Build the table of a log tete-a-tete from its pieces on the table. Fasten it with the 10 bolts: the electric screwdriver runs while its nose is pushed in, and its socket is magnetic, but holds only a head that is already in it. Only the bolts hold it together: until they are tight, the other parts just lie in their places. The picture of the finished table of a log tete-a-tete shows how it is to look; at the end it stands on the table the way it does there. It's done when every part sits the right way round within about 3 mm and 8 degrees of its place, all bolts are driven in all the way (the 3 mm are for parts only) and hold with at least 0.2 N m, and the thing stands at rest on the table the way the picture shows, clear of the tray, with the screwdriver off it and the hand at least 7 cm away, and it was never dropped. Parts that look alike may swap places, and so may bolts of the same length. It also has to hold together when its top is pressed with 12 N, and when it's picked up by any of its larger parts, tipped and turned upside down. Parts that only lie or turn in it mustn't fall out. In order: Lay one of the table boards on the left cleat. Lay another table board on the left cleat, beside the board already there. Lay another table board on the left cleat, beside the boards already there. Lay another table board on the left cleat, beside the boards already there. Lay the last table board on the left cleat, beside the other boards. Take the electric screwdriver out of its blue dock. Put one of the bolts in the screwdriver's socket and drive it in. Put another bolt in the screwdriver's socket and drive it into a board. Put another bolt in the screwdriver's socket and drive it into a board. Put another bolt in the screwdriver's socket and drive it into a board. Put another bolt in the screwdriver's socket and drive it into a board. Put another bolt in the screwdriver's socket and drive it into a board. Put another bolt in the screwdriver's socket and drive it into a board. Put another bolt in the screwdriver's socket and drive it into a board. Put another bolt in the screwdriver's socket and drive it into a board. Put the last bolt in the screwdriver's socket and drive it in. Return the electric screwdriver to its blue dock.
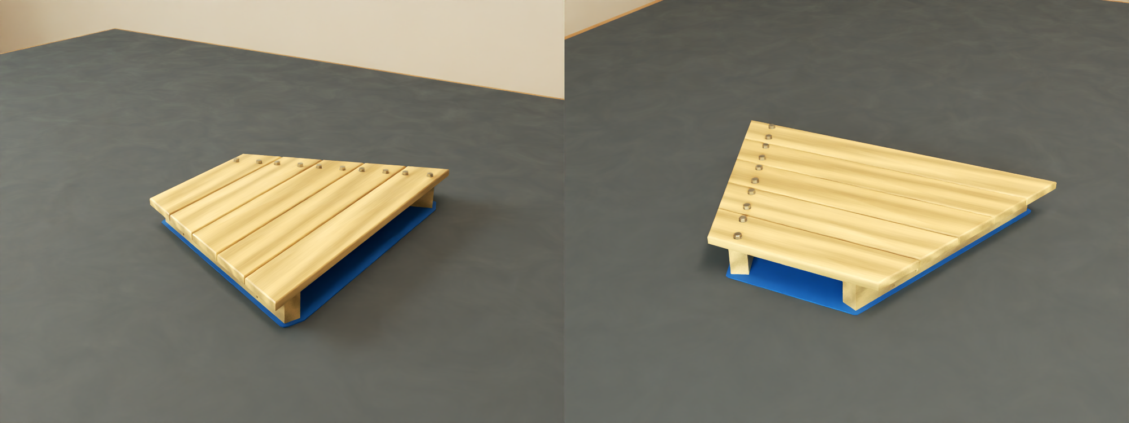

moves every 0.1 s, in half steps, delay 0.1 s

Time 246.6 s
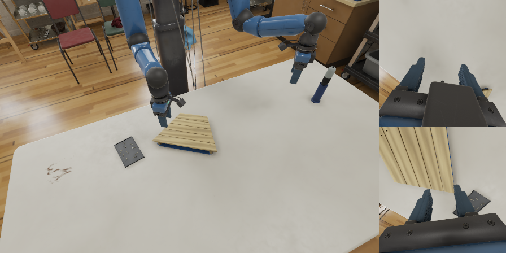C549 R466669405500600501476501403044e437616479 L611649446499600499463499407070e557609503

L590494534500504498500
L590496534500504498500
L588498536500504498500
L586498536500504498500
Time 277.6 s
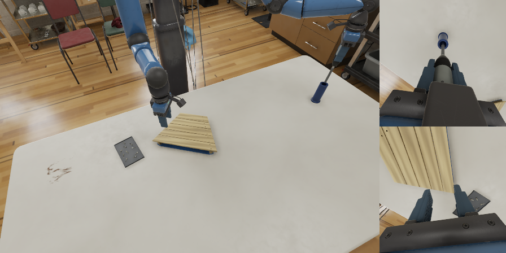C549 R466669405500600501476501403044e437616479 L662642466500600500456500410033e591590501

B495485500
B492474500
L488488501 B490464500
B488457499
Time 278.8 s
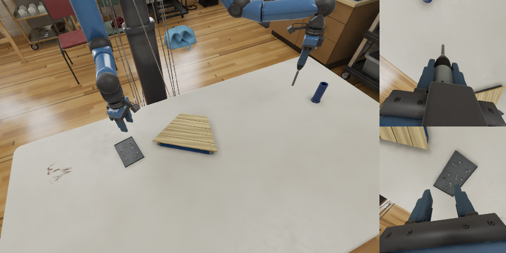C549 R424669401500600501476501403044e396616475 L620642461500600500456500410033e549590497

hold
hold
hold
hold
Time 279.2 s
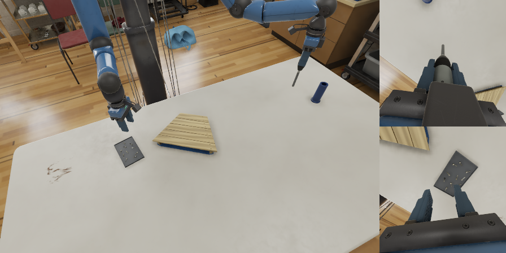C549 R425669401500600501476501403044e396616475 L621643462499600500456499410033e549590497

hold
hold
hold
hold
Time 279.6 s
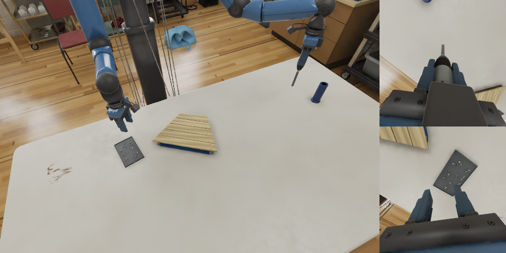C549 R424669401500600501475501403044e396616475 L620642461500600500456500410033e549590497

hold
hold
hold
hold
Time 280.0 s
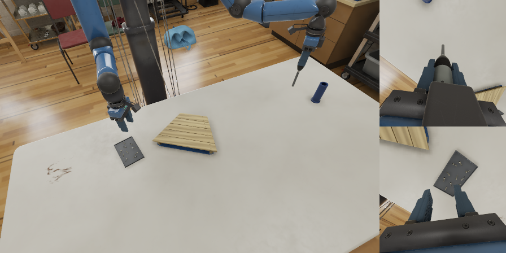C549 R425669401500600501476501403044e396616475 L621643461499600500456500410033e549590497

hold
hold
hold
hold
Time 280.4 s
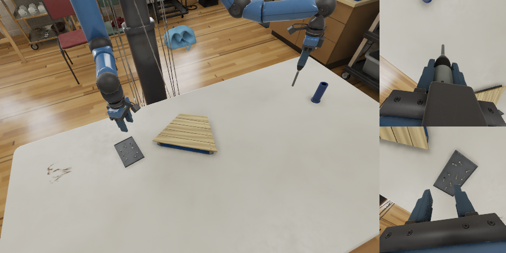C549 R424669401500600501476501403044e396616475 L621642461500600500456500410033e549590497

hold
hold
hold
hold
hold
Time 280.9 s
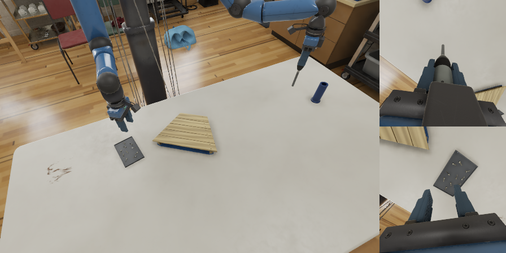C549 R424669401500600501476501403044e396616475 L621642461500600500456500410033e549590497

hold
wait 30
R498500500500500500465
R496506502500502500500 L488498495500502500500
R494516504500506500500 L473498485500506500500
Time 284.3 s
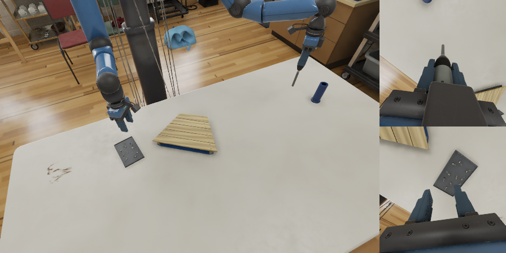C549 R424669401500600501475501403044e396616475 L620642461500600500455500410033e549590497

R486534507500512500500 L453500470500510500500
R480550507500518500500 L432500457500514500500
R474564509500524500500 L418500452500516500500
R472576509498528500500 L414500452500516500500
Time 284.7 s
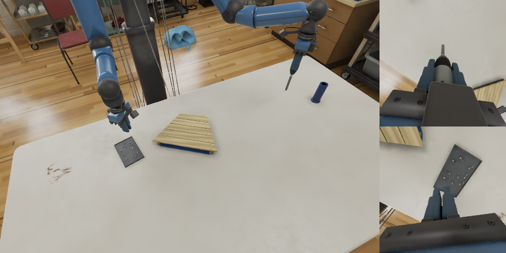C549 R421678402500600501465501407008e395616477 L608643454500600500448500415033e542595495

R474576509498526500500 L412500452500518500500
R476570509498522500500 L414500452500518502500
R482558509498518500500 L414500454500518502500
R488544507500512500500 L412502456500518500500
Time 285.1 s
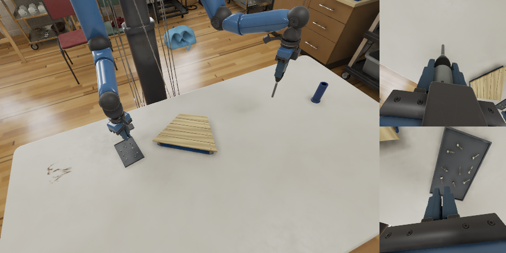C549 R416695404500600501448501415008e394616478 L589643443500600500437500423033e531601493

R494528504500506500500 L410502460500516500500
R498514502 L410500462500516502500
R500506500 L412500462498518502500
L414502462498518500500
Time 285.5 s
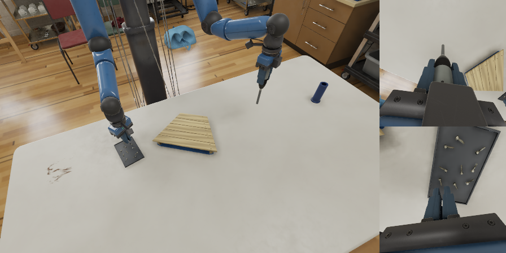C549 R415700405500600501444501417008e394616477 L569644433500600500427500432033e520605493

L412504464500516500500
L410502464500516500500
L406500468500516502500
L403498472500516502500
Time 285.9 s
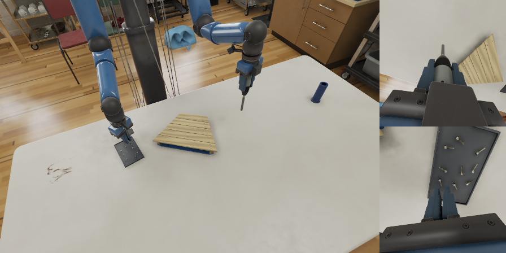C549 R415701405500600501444500417008e394616477 L549645425500600500419500442033e512608492

L403500474500518500500
L405502476500518500500
L407500478498516502500
L407502478498516502500
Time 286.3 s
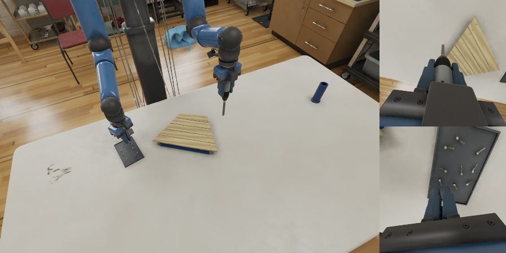C549 R415701405500600501444500417008e394616477 L527646419500600500412500453033e504609492

L405502480500516500500
L401502483500516500500
L401502487500516502500
L402502493500516502500
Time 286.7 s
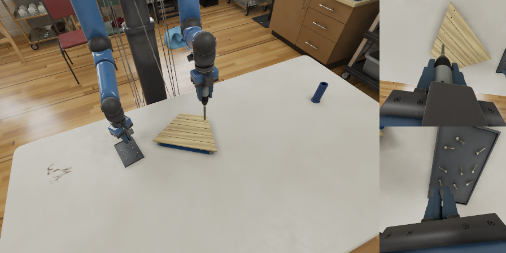C549 R415701405500600501444500417008e394616477 L506647415500600500406500465033e497610491

L402502493500516500500
L401502491500516500500
L405500490500514502500
L412500492500514502500
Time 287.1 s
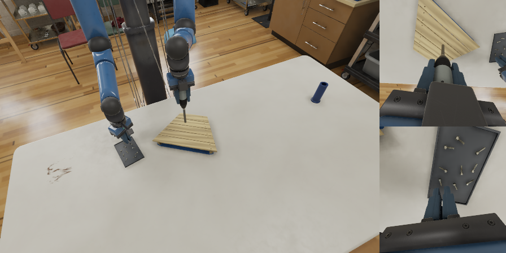C549 R415701405500600501444500417008e394616477 L483647413500600500403500477033e490609490

L430500491498512500500
L454498494500508500500
L478498497
hold
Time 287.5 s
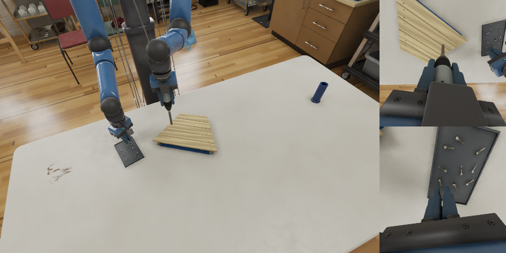C549 R415701405500600501444501417008e394616477 L470648411500600500401500484033e485608487

hold
hold
hold
hold
hold
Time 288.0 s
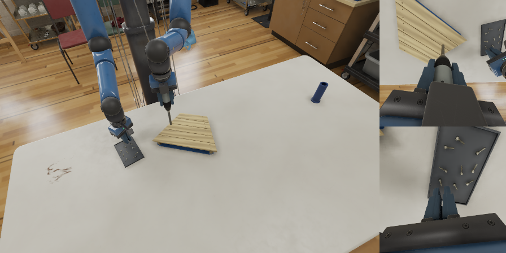C549 R415701405500600501444500417008e394616477 L470648411500600500401500484033e485608487

hold
hold
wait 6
R502504500
R504508500
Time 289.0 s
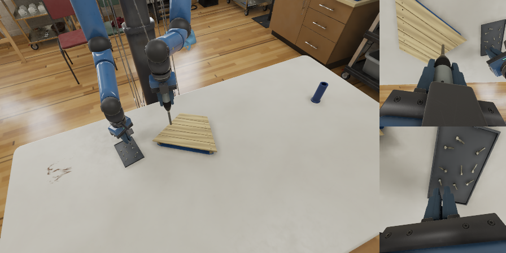C549 R415701405500600501444501417008e394616477 L470648411500600500401500484033e485608487

R506512498
R506514498
R504512500
R502508502
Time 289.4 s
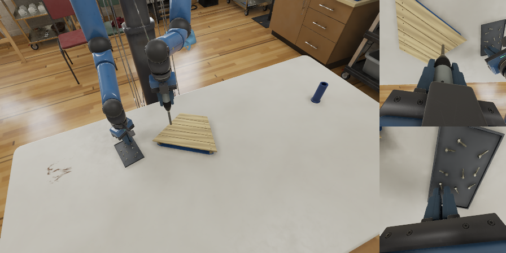C549 R416703405500600501444501417008e395616475 L470648411500600500401500484033e485608487

hold
hold
hold
R500500500500502500500
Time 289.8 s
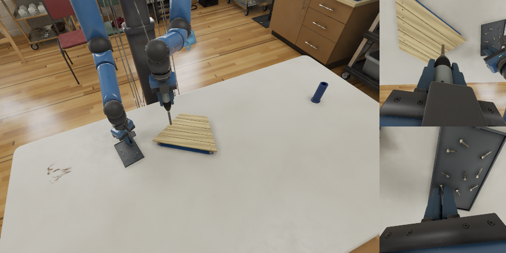C549 R416704405500600501444500417008e395616475 L470648411500600500401500484033e485608487

hold
hold
hold
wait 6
R500502500
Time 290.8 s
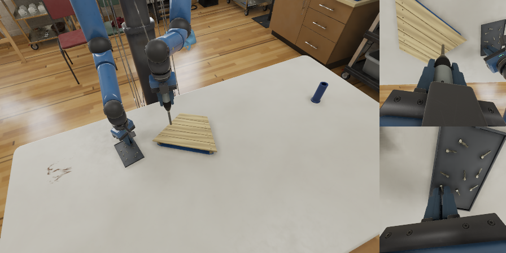C549 R416705405500600501443501418008e395616475 L470648411500600500401500484033e485608487

R500504500
R500504500
R500504502
R500504502
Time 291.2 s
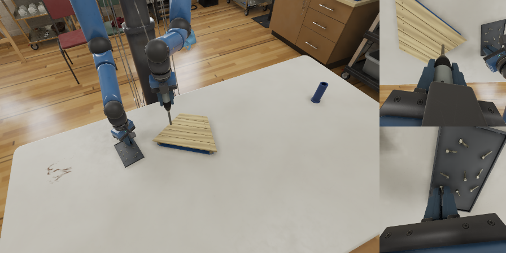C549 R416705405500600501443501418008e395616475 L470648411500600500401500484033e485608487

R500506502
R500500500
hold
hold
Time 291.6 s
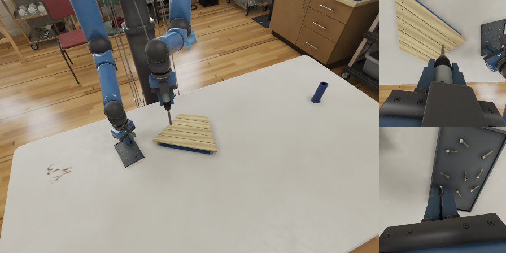C549 R416705405500600501443500418008e395616475 L470648411500600500401500484033e485608487

hold
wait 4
R498500500
hold
R498500500498498500500
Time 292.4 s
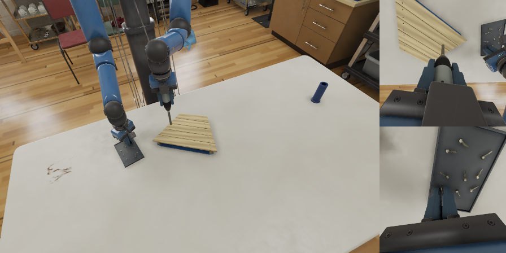C549 R416705404500600501443501418008e395616475 L470648411500600500401500484033e485608487

R498500500498498500492
hold
hold
hold
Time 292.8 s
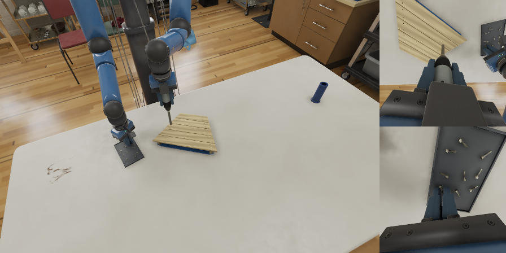C549 R416705404500600500444500417002e395616475 L470648411500600500401500484033e485608487

hold
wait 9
R500498502
R500492502
R500486500
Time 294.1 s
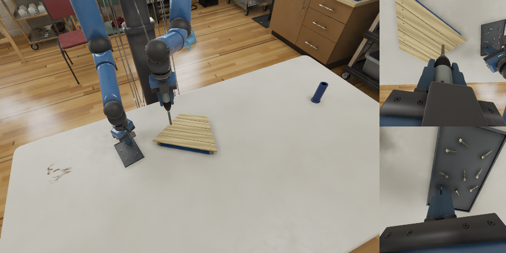C549 R416705405500600500444500417002e395616475 L470648411500600500401500484033e485608487

R500478500498496500500
R500474500498488500500
R502476500494476500500
R504482500490464500500
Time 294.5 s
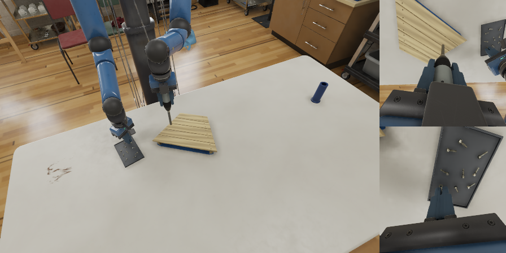C549 R416701405500600499448499415002e394616477 L470648411500600500401500484033e485608487

R504490500488454501500
R504496500484446503500
R504498502484444505500
R506496502484446507500
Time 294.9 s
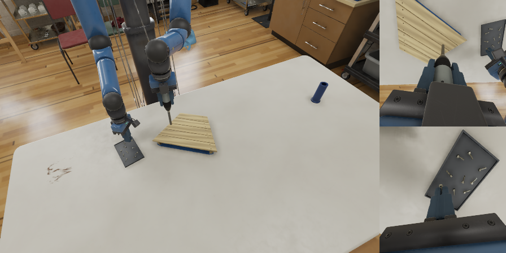C549 R417699404501599490480490403002e393616483 L470648411500600500401500484033e485608487

R506496502484446507500
R506498500484446509500
R504498502482446511500
R504496502482446511500
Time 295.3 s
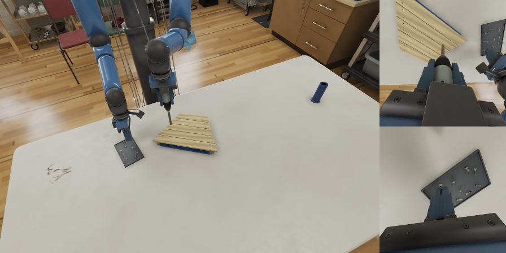C549 R418698404502598478522478405002e391616489 L470648411500600500401500484033e485608487

R504496502485446513500
R506496500483446517500
R506498500483448517500
R506498500483448519500
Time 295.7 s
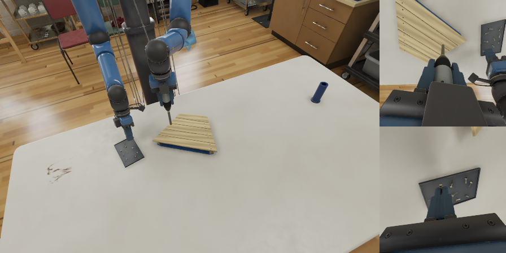C549 R419697404503594467562472426002e388616494 L470648411500600500401500484033e485608487

R506498502483450521500
R506496502483450521500
R504494502483450523500
R504494502481450525500
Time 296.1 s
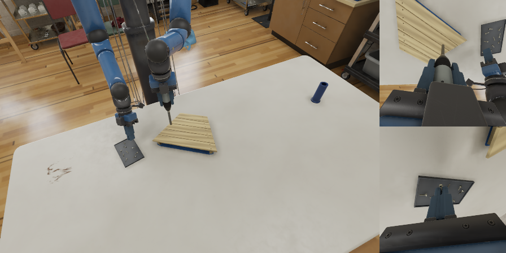C549 R421697404505590456589476460002e386615498 L470648411500600500401500484033e485608487

R506496500481452525500
R506496500481454527500
R504496502481454529500
R504496502481454531500
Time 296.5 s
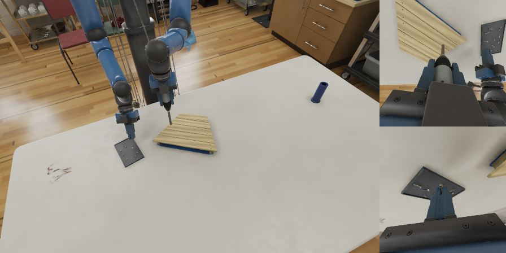C549 R422696404506584445600492499002e383614501 L470648411500600500401500484033e485608487

R506496502481456531500
R506494502482458533500
R506494502482458533500
R506496502482458535500
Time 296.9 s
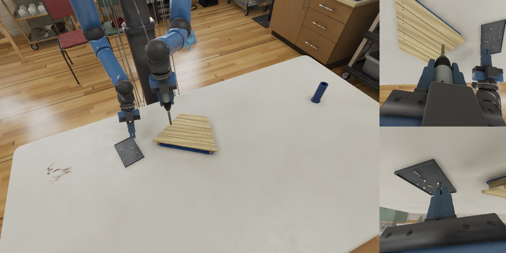C549 R423695405507577436593519533002e381614502 L470648411500600500401500484033e485608487

R504496502482460537500
R504496504480462537500
R504496504480462539500
R504494502480464539500
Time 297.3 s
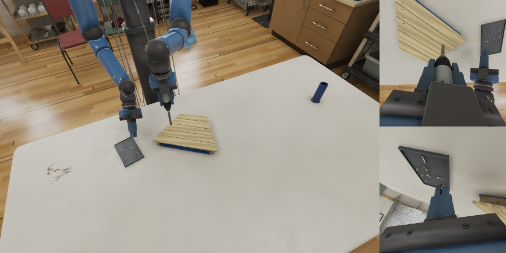C549 R424694405508568427569549554002e378613503 L470648411500600500401500484033e485608487

R504494502480466541500
R506494502480466541500
R506494500480468543500
R504494500480470543500
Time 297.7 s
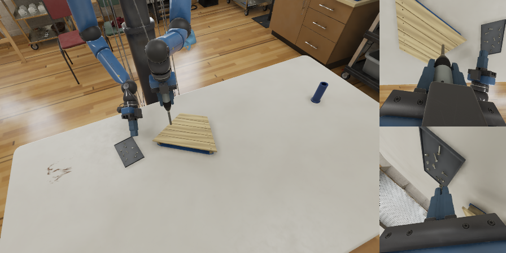C549 R426693405509559420533574558002e377613502 L470648411500600500401500484033e485608487

R504494502480470545500
R504494504480472547500
R506494504480474547500
R506494502480474547500
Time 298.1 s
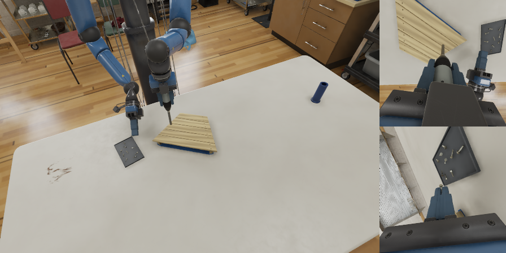C549 R427692406509549413491587548002e376613500 L470648411500600500401500484033e485608487

R504494502480476547500
R504494502480478547500
R504494502478478549500
R506494504478480551500
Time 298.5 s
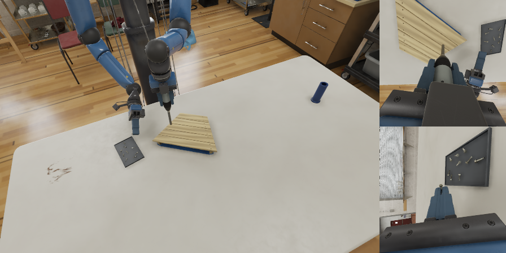C549 R428691406510539408452582529002e376614497 L470648411500600500401500484033e485608487

R506494504480482551500
R504494502480484551500
R504494502478486551500
R506494504478486551500
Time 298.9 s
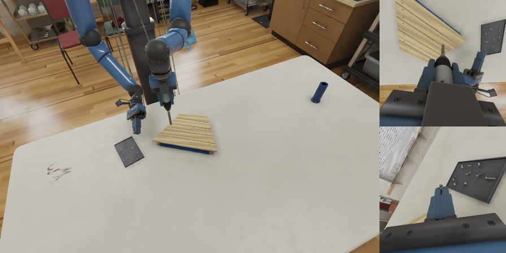C549 R429690407511527404420559508002e378615494 L470648411500600500401500484033e485608487

R506494504480488551500
R504492502480490551500
R504494504480492547500
R504496504484494539500
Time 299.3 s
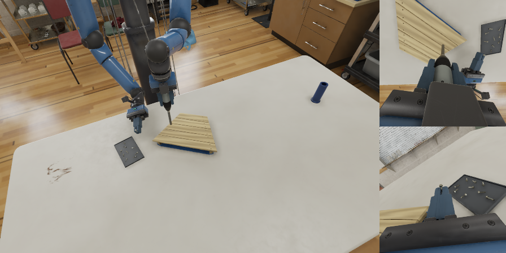C549 R430688407511516402403523492002e382615491 L470648411500600500401500484033e485608487

R502496502489496527500
R502498500495498514500
R500500500496500506500
R500500502498500502500
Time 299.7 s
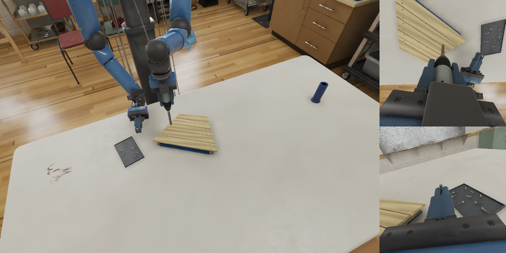C549 R431688408512509401401500488002e386616488 L470648411500600500401500484033e485608487

hold
hold
hold
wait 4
L492496500
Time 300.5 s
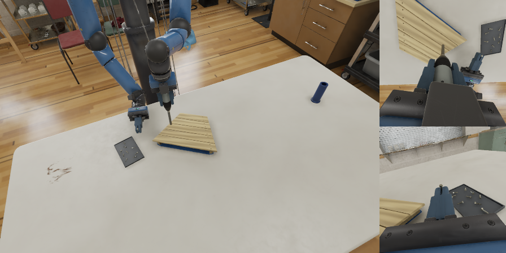C549 R431688408512509401401500488002e386616488 L470648411500600500401500484033e485608487

L478496499
L454494498
L428492497
L410490496
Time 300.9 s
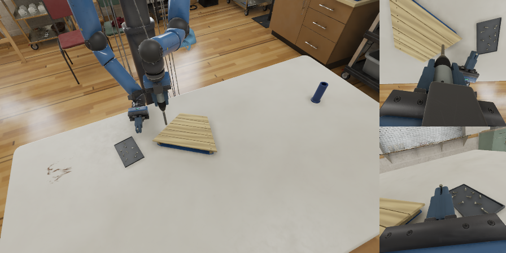C549 R431688408512509401401499488002e386616488 L462647410500600500401500484033e483607486

L402488495
L404490496
L414492498
R500498500 L432494499
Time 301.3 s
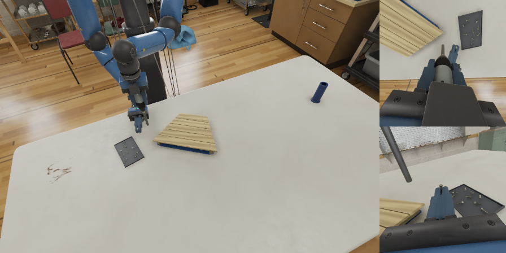C549 R431688408512509401401500488002e386616488 L441646409500600501401500484033e474603481

L448500500
L466504500
L482502499
L494500498
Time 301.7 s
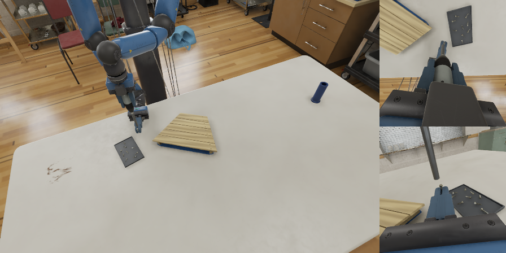C549 R431688408512509401401500488002e386616488 L431646409500600501401500484033e468600479

L498498500
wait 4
L500498500
hold
hold
hold
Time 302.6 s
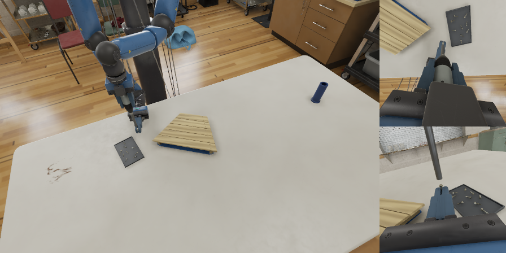C549 R431688408512509401401500488002e386616488 L430646409500600501401500484033e467599478

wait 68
L500502500
L502506500
L502506498
L500508498
L500508498
